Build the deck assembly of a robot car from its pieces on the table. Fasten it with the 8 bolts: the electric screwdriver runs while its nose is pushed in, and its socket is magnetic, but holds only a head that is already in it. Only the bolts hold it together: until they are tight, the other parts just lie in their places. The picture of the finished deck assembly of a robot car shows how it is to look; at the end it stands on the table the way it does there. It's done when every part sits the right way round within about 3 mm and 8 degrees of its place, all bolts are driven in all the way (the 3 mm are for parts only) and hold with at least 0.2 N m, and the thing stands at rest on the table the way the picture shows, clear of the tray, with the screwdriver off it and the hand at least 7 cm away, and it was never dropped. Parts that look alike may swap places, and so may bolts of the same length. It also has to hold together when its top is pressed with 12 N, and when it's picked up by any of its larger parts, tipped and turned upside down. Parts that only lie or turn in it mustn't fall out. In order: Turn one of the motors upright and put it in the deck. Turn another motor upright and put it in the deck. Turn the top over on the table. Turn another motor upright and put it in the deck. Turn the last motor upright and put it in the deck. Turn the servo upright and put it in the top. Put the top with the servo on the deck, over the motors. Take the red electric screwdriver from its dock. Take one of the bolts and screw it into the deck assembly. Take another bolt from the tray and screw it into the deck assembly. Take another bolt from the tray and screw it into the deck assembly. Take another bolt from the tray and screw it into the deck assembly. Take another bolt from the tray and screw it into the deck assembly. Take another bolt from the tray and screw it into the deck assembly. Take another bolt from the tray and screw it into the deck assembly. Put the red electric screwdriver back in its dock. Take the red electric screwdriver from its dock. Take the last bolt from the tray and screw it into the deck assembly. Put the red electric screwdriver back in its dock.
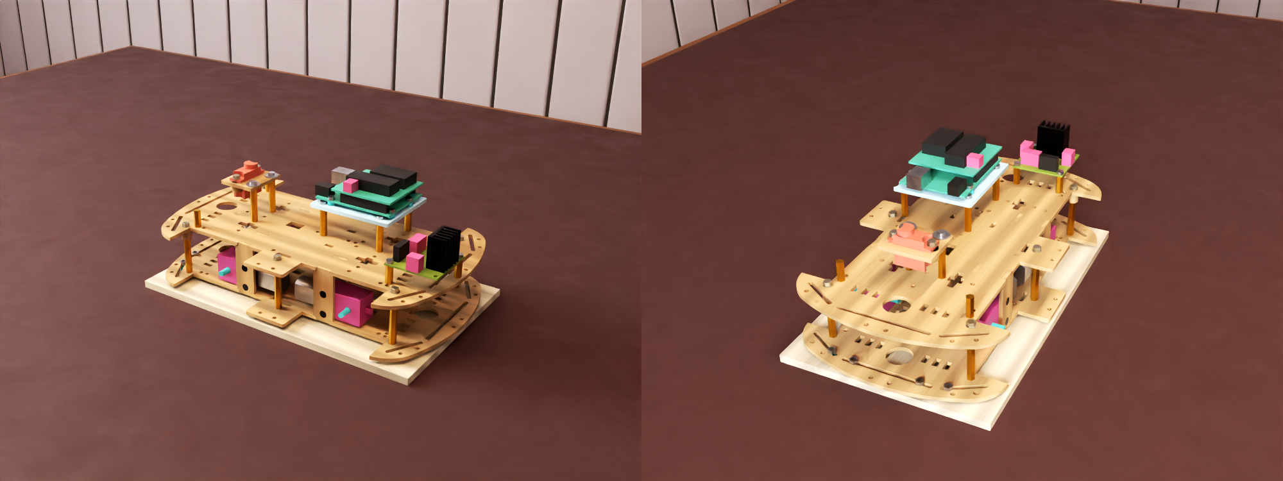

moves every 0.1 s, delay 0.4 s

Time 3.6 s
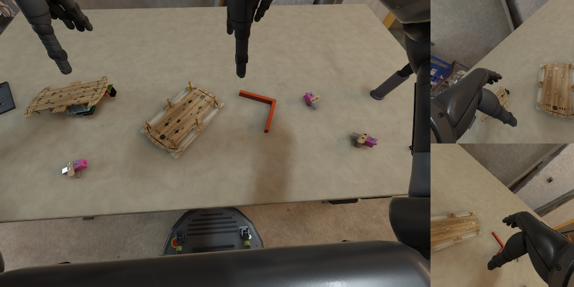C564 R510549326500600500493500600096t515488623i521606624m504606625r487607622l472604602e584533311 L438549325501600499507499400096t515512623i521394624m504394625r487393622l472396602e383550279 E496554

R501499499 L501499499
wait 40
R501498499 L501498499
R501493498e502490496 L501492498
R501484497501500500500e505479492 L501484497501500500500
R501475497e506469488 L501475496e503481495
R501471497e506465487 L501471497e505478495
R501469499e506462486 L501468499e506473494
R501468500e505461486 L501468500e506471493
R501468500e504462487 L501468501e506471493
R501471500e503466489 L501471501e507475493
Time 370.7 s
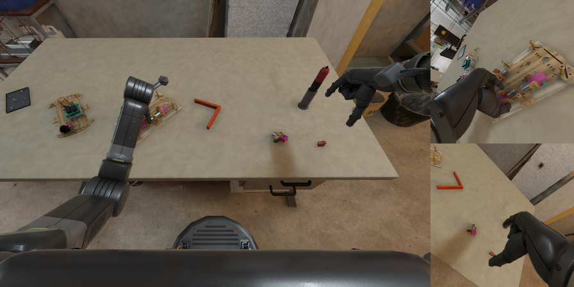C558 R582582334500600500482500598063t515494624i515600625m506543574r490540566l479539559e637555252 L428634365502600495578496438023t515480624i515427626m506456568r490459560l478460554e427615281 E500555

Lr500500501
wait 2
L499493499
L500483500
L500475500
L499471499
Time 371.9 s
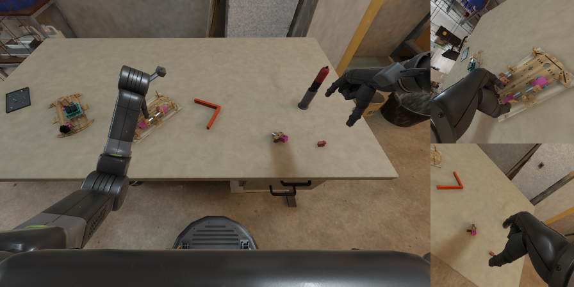C558 R582582334500600500482500598063t515494624i515600625m506543574r490540566l479539559e637555252 L428624365502600496578496438023t515479624i516426626m506456574r490459566l479461560e427612285 E500555

hold
hold
hold
hold
hold
hold
L499499499
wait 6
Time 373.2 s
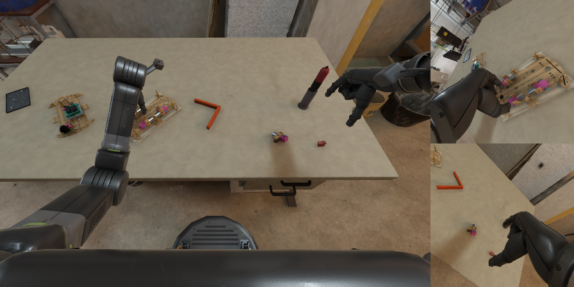C558 R582582334500600500482500598063t515494624i515600625m506543574r490540566l479539559e637555252 L428619365502600495578496438023t515479624i516426626m506456574r490459566l479461560e427610287 E500555

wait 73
R497502500500499498500t500501500i500499500 L499497497500502500500
R490513503501496491500 L497489490500508500500
R482525506502491484500t500502500i500498500 L494480482501516500500
R476537509503488478500i500499500 L491472475501523499500
R472543511503486473500t500502500i500498500 L489467470501528499500e468499485
R470546511504485471500i500499500 L488463467501530499500
R469546510504484471500t500502500i500499500 L488462466501531499500
R470547510504484471500t500501500 L490461467501531499500e461484489
R470548510504485471500t500501500i500499500 L491462467501530499500e453477488
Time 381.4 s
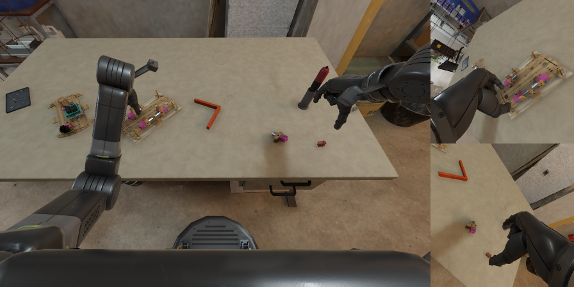C558 R577592336519598504472502596060t515496624i515597625m506543574r490540566l479539559e634562261 L426612359501600496565497424023t515479624i516426626m506456574r490459566l479461560e421611284 E500555

R471548509504485471500 L490463467500529499500e451472485
R474544508504486474500t500502500i500499500 L491467469500527499500e455471483
R480535506503488479500t500501500 L493473476501522499500e463473483
R488525504502492486500 L496481483500516499500e474481487
R495512502501496493500 L499490492
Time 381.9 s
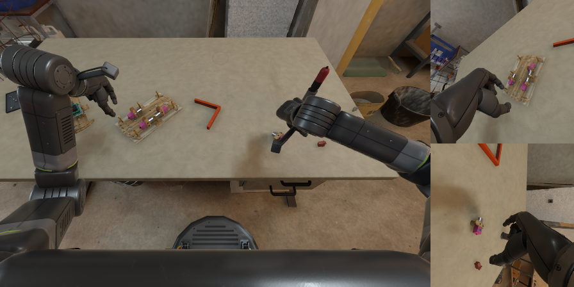C558 R564616342561577520452516586056t515498624i515596625m506543574r490540566l479539559e618581280 L421593342500600499517499401023t515479624i516426626m506456574r490459566l479461560e402605277 E500555

hold
L501498500500500499500
hold
hold
hold
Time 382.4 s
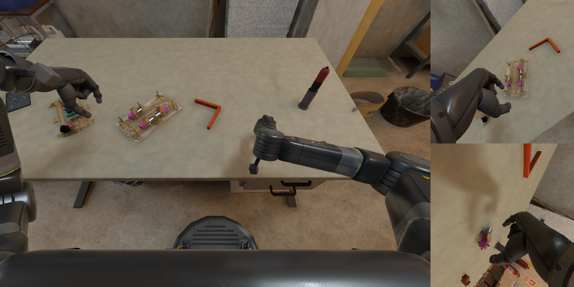C558 R556631346577553535445529578054t515500624i515595625m506543574r490540566l479539559e607590287 L418582332500600499484499401023t515479624i516426626m506456574r490459566l479461560e387595270 E500555

hold
hold
hold
hold
L501499499
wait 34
R502502500
R508509500500499500500
R513517501
R514519502500499500500
